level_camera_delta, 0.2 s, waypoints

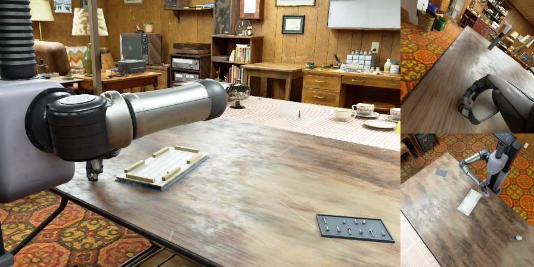R -308 436 1017, -21 97 -13, -54 0 84, 0, tips 15 33 90, 16 44 91, 6 36 59, -8 34 53. Base. Camera 438, 0 27 96, 100 -1 0

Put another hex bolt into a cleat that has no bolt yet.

R500504500500500500500t500501499i500499500m500500500r500500500 B500500500
